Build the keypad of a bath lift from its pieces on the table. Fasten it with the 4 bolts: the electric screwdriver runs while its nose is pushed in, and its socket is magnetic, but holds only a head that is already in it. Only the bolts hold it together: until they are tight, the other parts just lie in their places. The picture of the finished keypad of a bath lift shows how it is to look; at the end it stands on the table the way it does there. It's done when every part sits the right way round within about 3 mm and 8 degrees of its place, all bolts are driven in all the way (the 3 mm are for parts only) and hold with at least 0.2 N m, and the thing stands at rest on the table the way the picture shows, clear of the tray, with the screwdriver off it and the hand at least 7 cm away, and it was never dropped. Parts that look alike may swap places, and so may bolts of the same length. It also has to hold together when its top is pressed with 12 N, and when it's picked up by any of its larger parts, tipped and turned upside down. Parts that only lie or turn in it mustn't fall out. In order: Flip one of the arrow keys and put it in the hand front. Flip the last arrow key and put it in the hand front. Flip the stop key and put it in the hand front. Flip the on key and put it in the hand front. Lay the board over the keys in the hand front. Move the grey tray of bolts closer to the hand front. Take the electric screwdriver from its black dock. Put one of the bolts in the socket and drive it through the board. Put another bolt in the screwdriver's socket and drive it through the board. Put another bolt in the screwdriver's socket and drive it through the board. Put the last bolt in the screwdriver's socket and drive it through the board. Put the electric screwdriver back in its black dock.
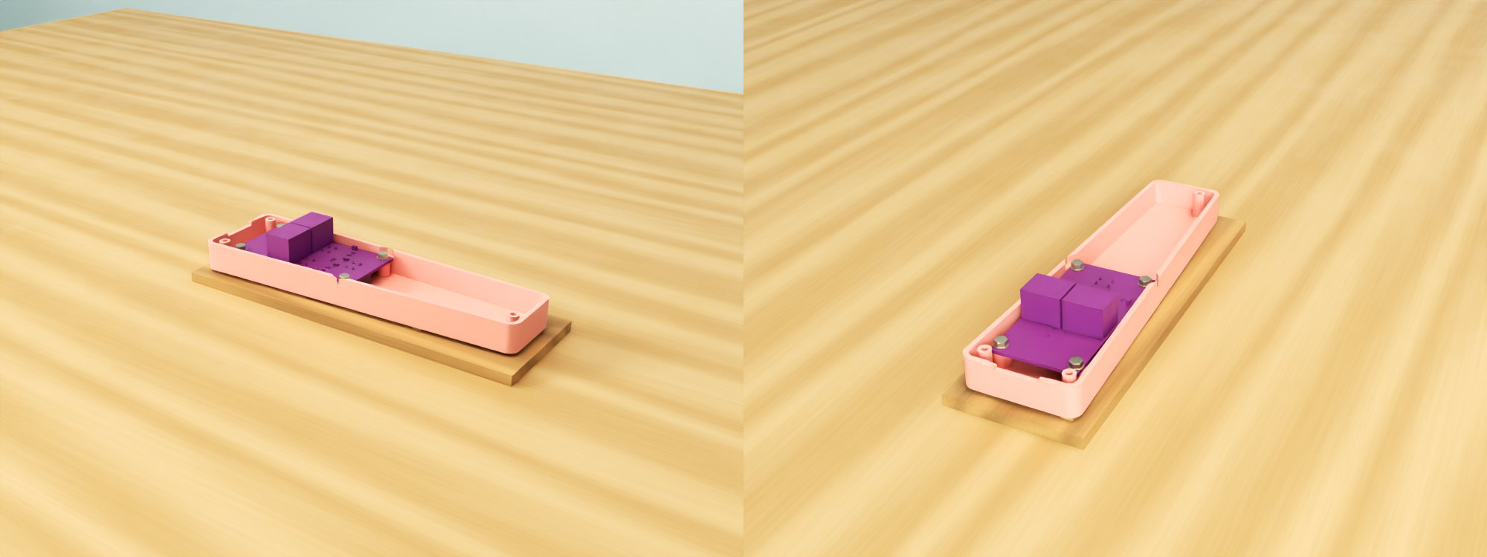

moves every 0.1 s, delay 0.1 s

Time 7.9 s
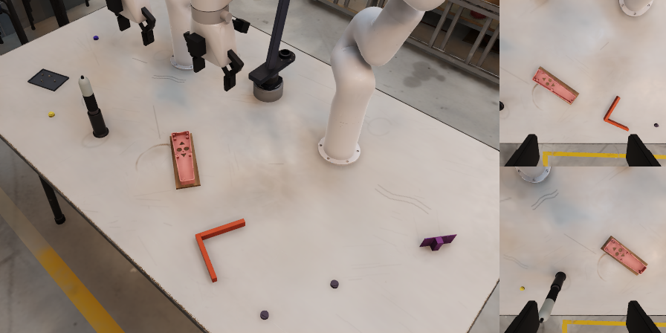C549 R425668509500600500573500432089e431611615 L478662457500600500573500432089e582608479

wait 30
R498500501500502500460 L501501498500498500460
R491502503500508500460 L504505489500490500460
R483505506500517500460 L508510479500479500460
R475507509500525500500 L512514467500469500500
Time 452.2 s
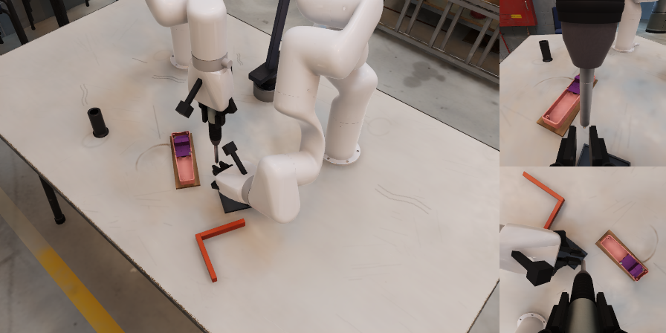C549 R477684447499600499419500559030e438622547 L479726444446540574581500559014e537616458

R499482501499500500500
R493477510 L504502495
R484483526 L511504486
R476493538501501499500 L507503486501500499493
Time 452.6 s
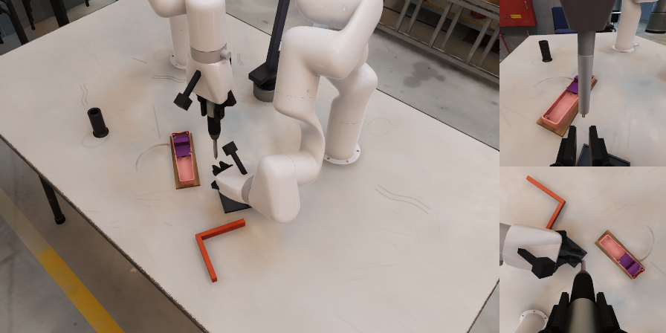C549 R475677450499600498419501559030e438618554 L480726443446540574581500559014e536617456

R474499543 L493500499501500497500
R473505545501501500500 L477497516501500495500
R474509544501501500500 L469496525501500494500
R474512543501502500500 L464497530502500494500
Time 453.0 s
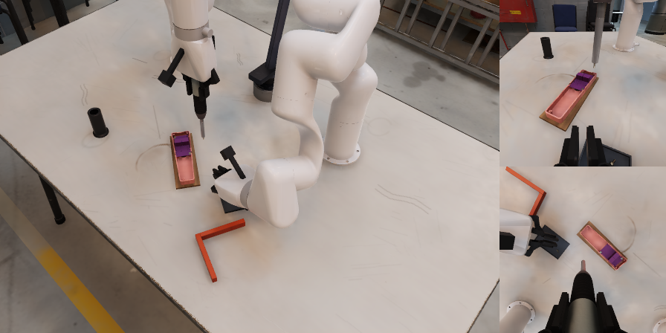C549 R464678469500600498420501559030e444608577 L475726444448542574580495559004e535617459

R474512542501502500500 L462500532501499494500
R476516540 L464504532501499495500e490501515
R477522536501501500500 L464505532501499495500
R484528526 L470510526501499495500
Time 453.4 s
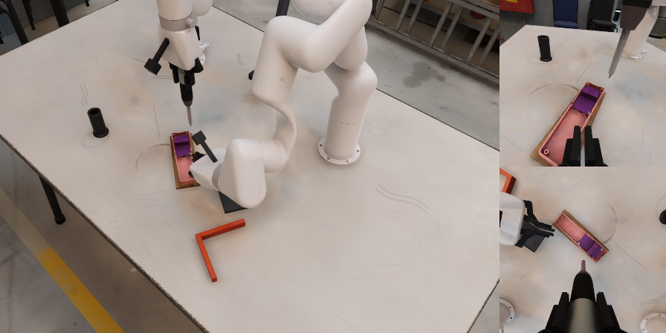C549 R455683484501600499421501561030e455607591 L462726456451544575580488559004e532617463

R493532515 L476515519500499496500
R499530507e503501499 L485521514
R500524502 L493520506
R500513499 L499515501
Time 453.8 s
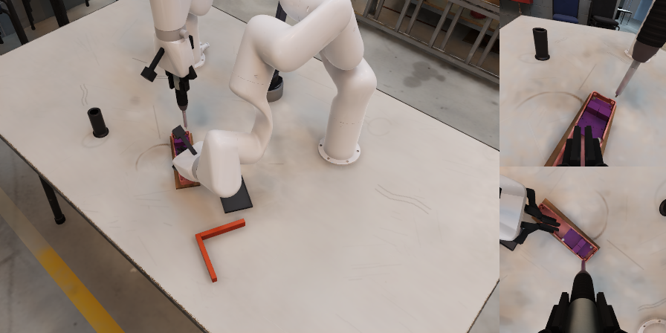C549 R451696492501600500421501561030e459608595 L451732465453546575579482559004e526620465

R500506500
hold
R500499500
hold
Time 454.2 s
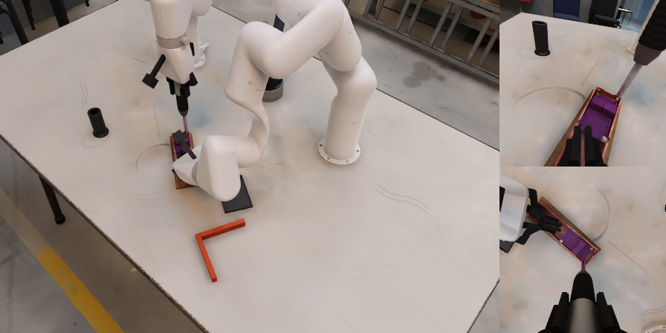C549 R451700492501600500421501561030e458608594 L451736465453546575578483560004e523622465

L500500500
hold
hold
hold
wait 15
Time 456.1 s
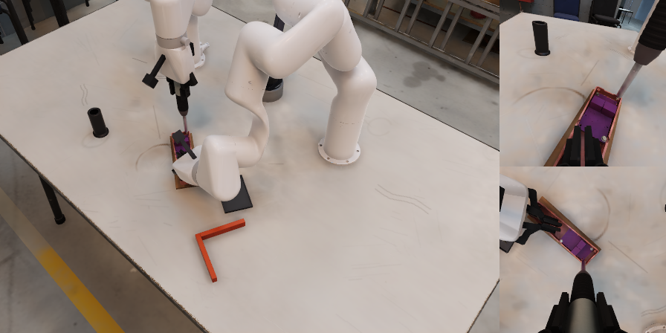C549 R451700492501600500421501561030e458608594 L451736465453546575578483560004e523622465

hold
hold
hold
hold
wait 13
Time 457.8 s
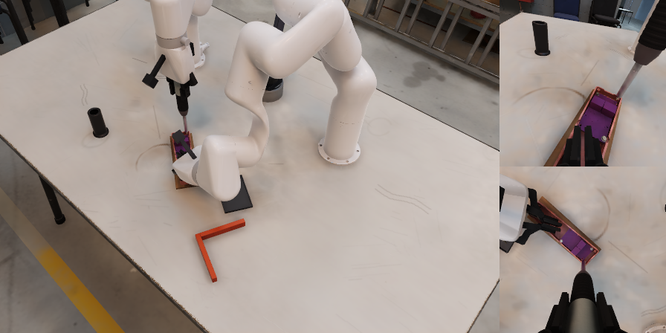C549 R451700492501600500421501561030e458608594 L451736465453546575578483560004e523622465

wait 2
R501500499 L499502500
R501502499 L499504500
R501502499 L499505500
R500501499 L500505500
R500500498 L500505500
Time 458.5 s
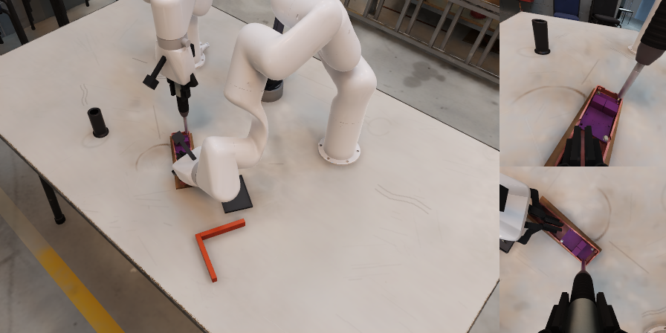C549 R451701491501600500421501561030e458608593 L451738465453546575578483560004e522623464

R499500498 L500505500
L500504499
L500504500
L500504500
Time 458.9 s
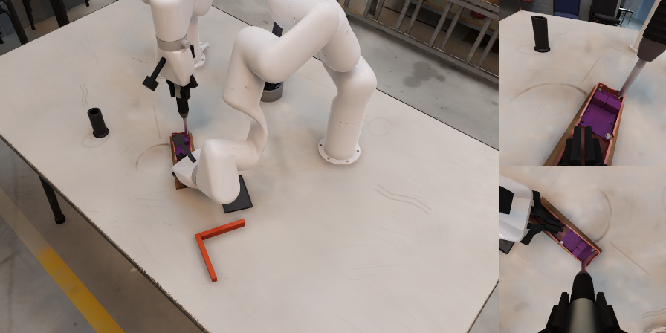C549 R451701491501600500421501561030e457608593 L451739465453546575578483560004e521624464

L500503500
L501503500
L501504500
L501504500
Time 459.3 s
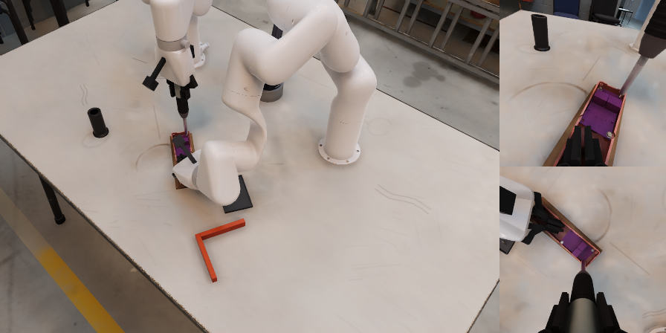C549 R451701491501600500421501561030e457608593 L451740465453546575579483560003e520624463

L501504500
L501505500
hold
hold
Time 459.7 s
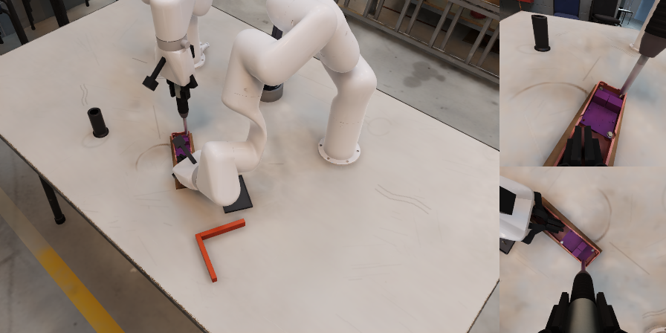C549 R451701491501600500421501561030e457608593 L451741465453546575579484560003e520625463

hold
hold
hold
hold
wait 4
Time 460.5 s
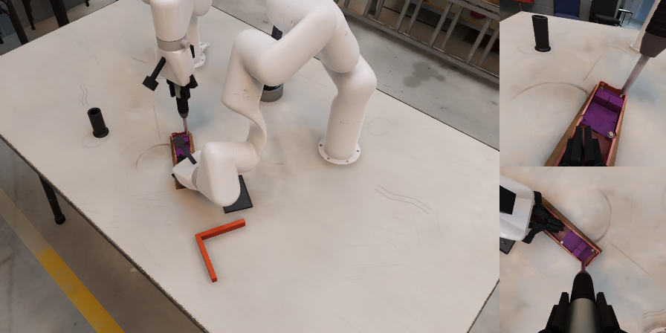C549 R451701491501600500421501561030e457608593 L450741465452546575579484560003e520625463

hold
hold
hold
hold
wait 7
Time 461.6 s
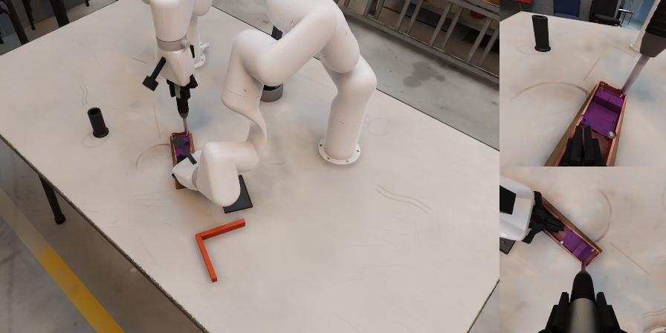C549 R451701491501600500421501561030e457608593 L450741465452546575579484560003e520625463

hold
hold
hold
hold
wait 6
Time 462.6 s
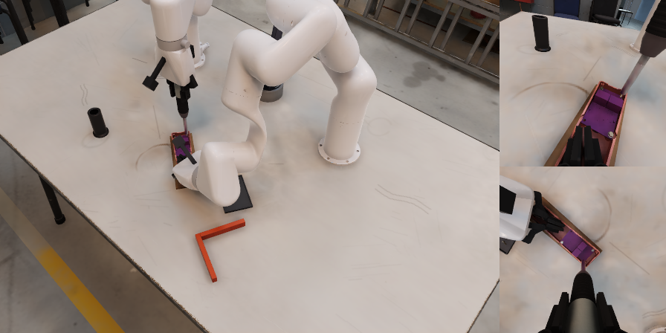C549 R451701491501600500421501561030e457608593 L450741465452546575579484560003e520625463

hold
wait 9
R500500500
R500501500
R500502500
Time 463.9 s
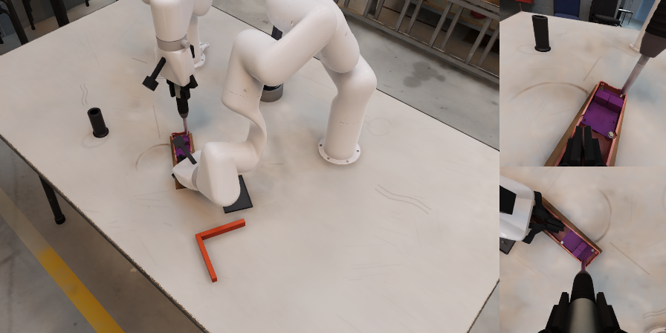C549 R451701491501600500421501561030e457608593 L450741465452546575579484560003e520625463

R500503500
R500502500
R500501500
hold
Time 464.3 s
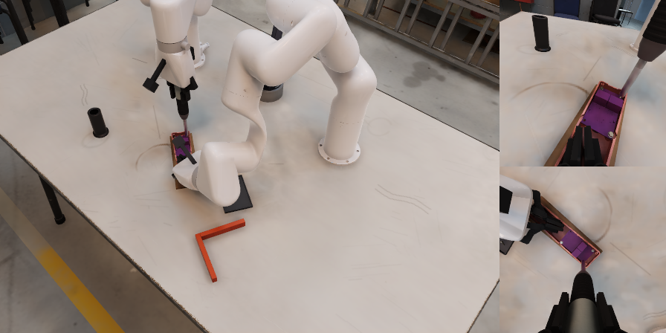C549 R451702491501600500421501561030e457608592 L450741465452546575579484560003e520625463

hold
hold
hold
hold
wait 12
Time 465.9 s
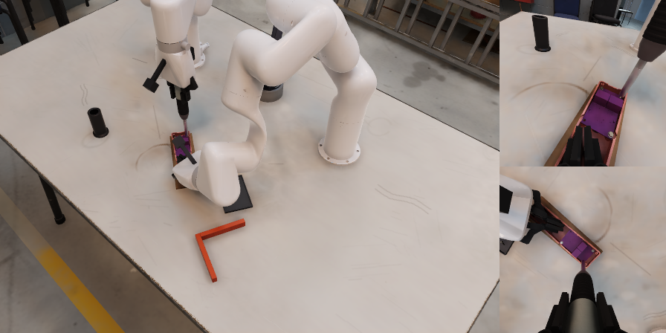C549 R451702491501600500421501561030e457608592 L450741465452546575579484560003e520625463

hold
hold
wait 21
R500500500
hold
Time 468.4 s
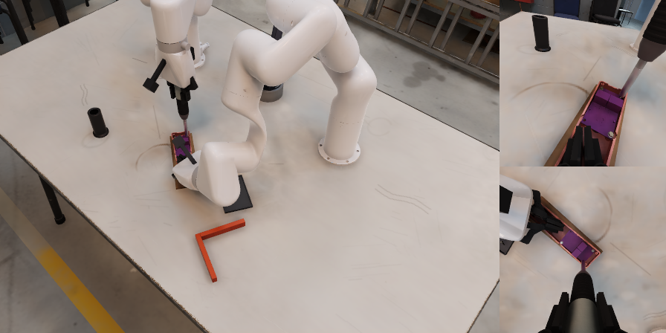C549 R451702491501600500421501561030e457608592 L450741465452546575579484560003e520625463

hold
R500500500
hold
hold
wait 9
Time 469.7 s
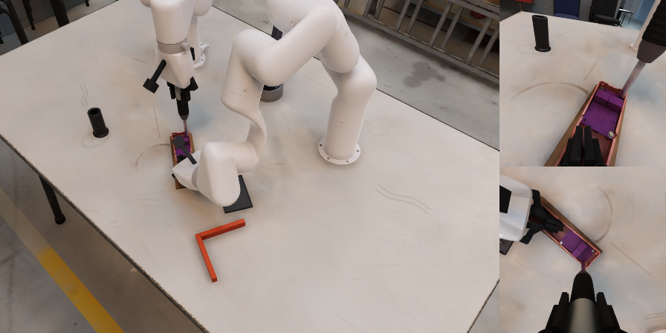C549 R451703491501600500421501561030e457608592 L450741465452546575579484560003e520625463

hold
hold
hold
hold
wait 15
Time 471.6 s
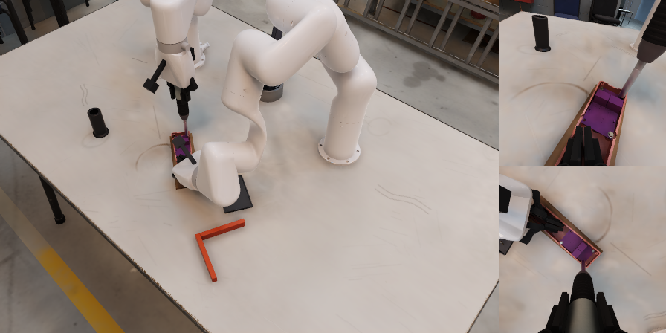C549 R451703491501600500421501561030e457608592 L450741465452546575579484560003e520625463

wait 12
R500500500
R500502500
R500503500
R500505501
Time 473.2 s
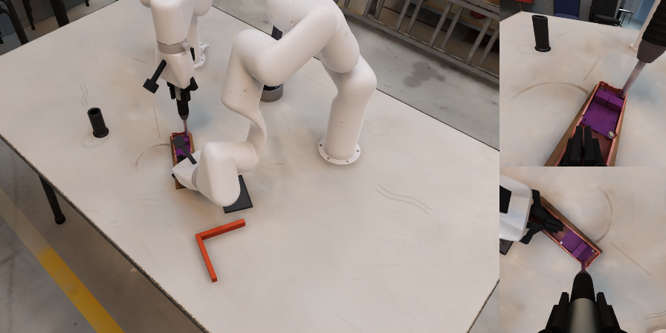C549 R451703491501600500421500561030e456608592 L450741465452546575579484560003e520625463

R500507501
R500507501
R500507501
R500507501
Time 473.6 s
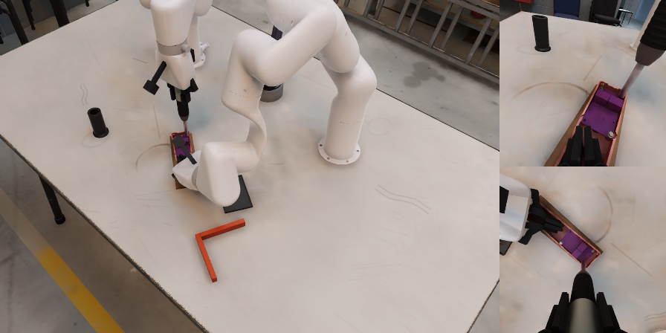C549 R451704491501600500421500561030e456608591 L450741465452546575579484560003e520625463

R500507501
R500508501
hold
hold
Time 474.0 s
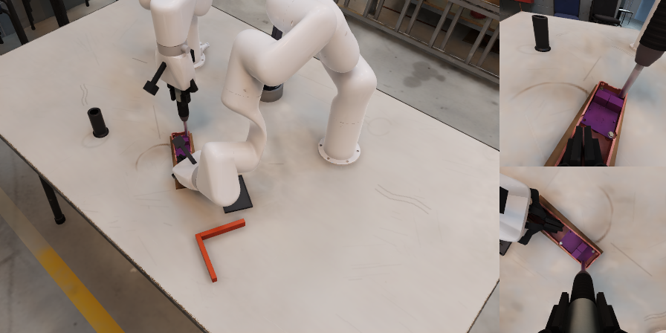C549 R451704490501600501421500561030e456608591 L450741465452546575579484560003e520625463

R500508501
R500509501
hold
R500509502
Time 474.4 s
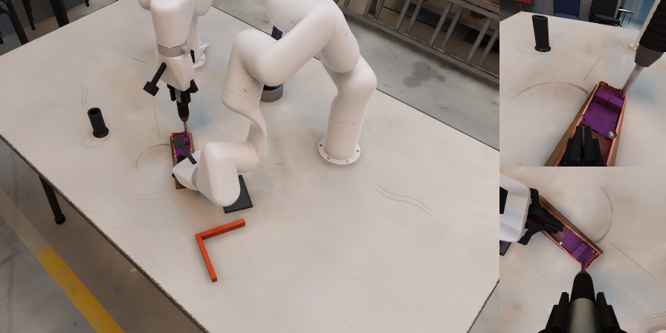C549 R451704490501600501421500561030e455608590 L450741465452546575579484560003e520625463

hold
hold
hold
hold
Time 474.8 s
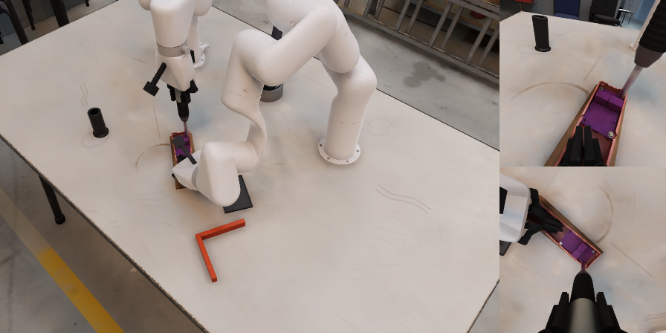C549 R451704490501600501421500561030e455608590 L450741465452546575579484560003e520625463

hold
hold
hold
hold
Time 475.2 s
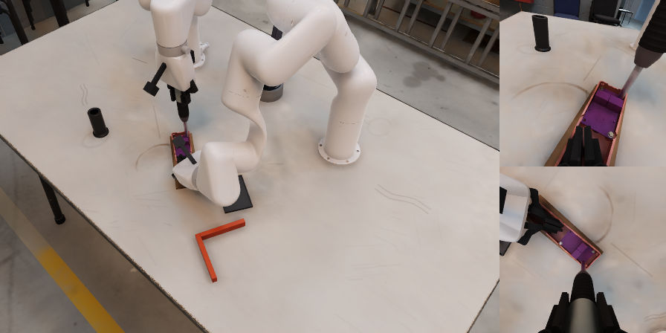C549 R451705490501600501421500561030e455608590 L450741465452546575579484560003e520625463

hold
hold
hold
hold
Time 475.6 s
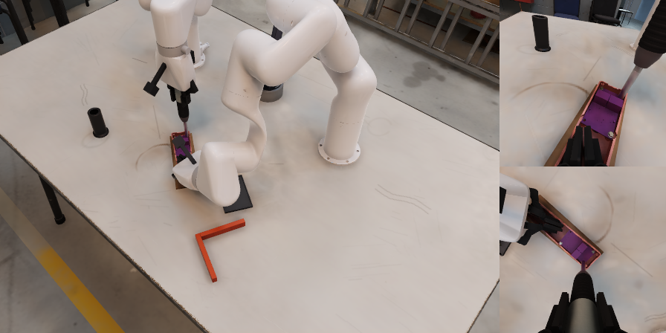C549 R451705490501600501421500561030e455608590 L450741465452546575579484560003e520625463

hold
hold
hold
hold
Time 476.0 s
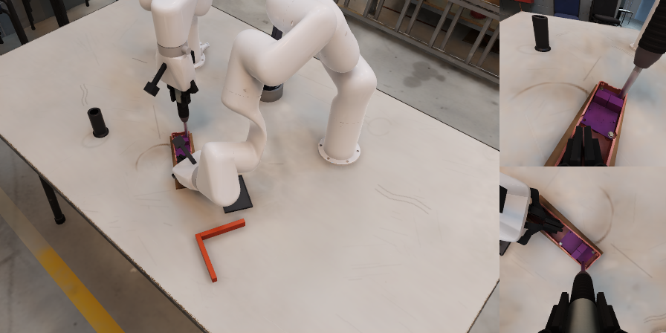C549 R451705490500600500421500561030e455608590 L450741465452546575579484560003e520625463

hold
hold
hold
hold
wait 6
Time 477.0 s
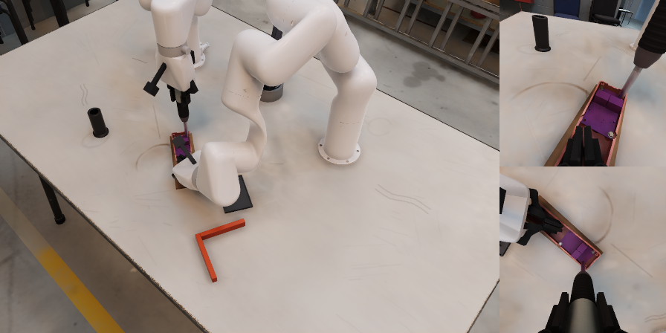C549 R451705490500600500421500561030e455608590 L450741465452546575579484560003e520625463

hold
hold
hold
hold
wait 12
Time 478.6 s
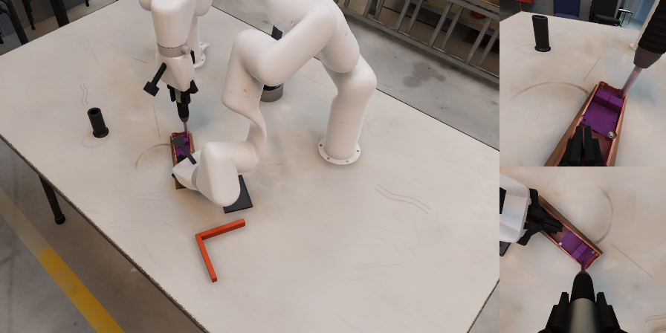C549 R451705490500600500421500561030e455608590 L450741465452546575579484560003e520625463

hold
hold
hold
hold
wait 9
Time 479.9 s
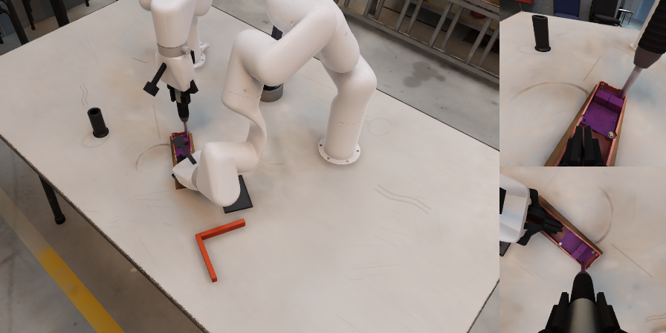C549 R451705490500600500421500561030e455608590 L450741465452546575579484560003e520625463

hold
hold
hold
hold
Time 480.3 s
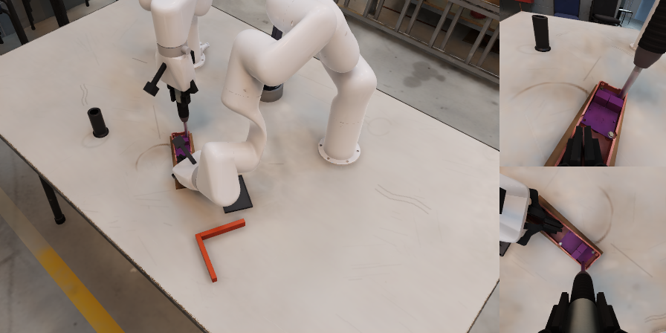C549 R451705490500600500421500561030e455608590 L450741465452546575579484560003e520625463

hold
hold
hold
hold
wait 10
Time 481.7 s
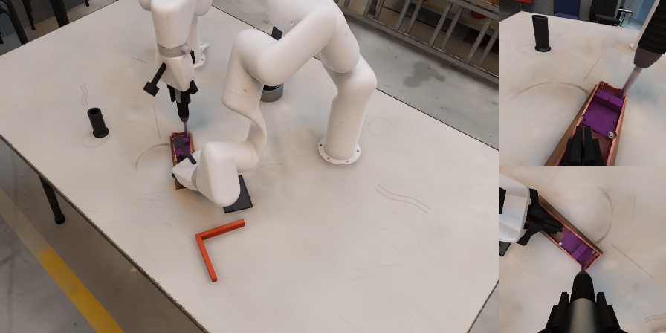C549 R451705490500600500421500561030e455608590 L450741465452546575579484560003e520625463

hold
hold
hold
hold
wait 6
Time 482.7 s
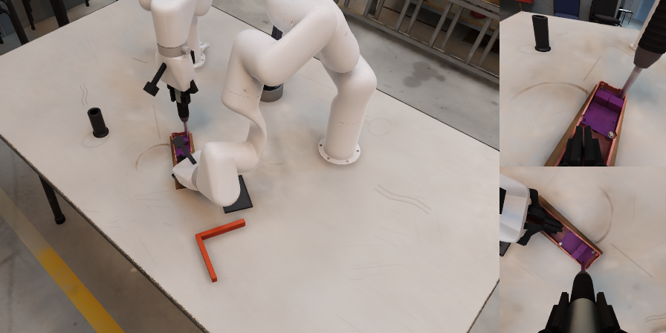C549 R451705490500600500421500561030e455608590 L450741465452546575579484560003e520625463

hold
hold
hold
hold
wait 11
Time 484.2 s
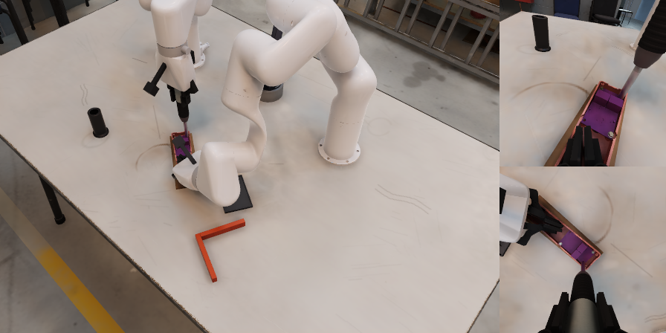C549 R451705490500600500421500561030e455608590 L450741465452546575579484560003e520625463

hold
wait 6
R501505502
R501497502
R501486502
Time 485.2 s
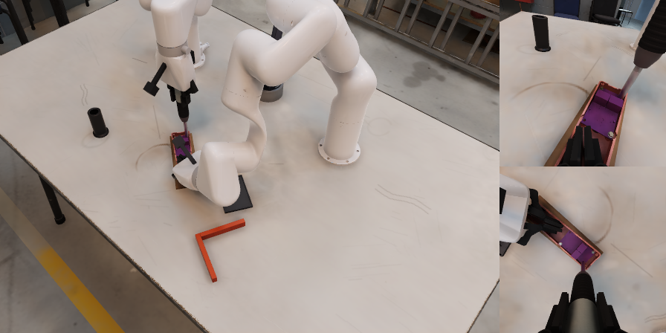C549 R451705490500600500421500561030e456608591 L450741465452546575579484560003e520625463

R501475501
R500463499
R492459499
R484462500 L502502500500500498505
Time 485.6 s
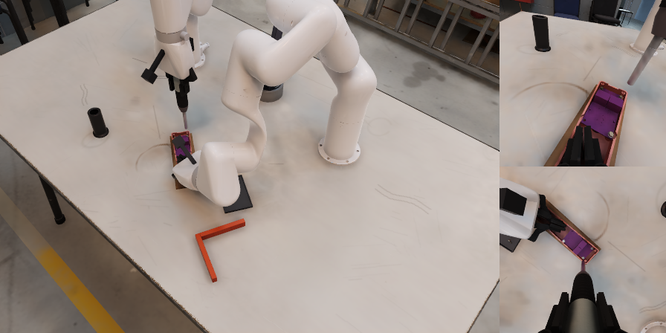C549 R451694491501600500421501561030e459608595 L450741465452546575579484560003e520625463

R472469500 L504491498
R464479500 L507479494500498496500
R458485500 L513473490501493485500
R457489500 L519477491503488473500
